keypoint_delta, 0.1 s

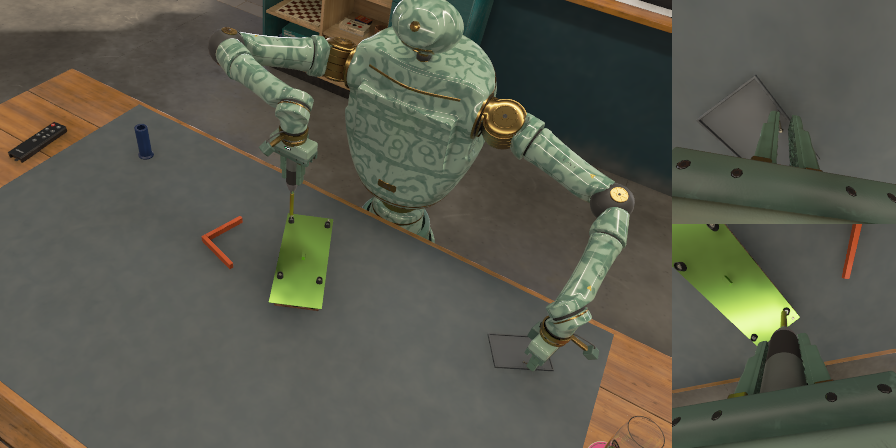R -23 926 1061, 2 100 1, -85 1 52, 33. L 590 1138 686, 0 100 -1, -75 0 -66, 13. Base. Camera 1930, 7 71 70, 100 -9 0

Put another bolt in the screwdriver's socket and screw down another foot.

R500499500492500505508500495 L500500500
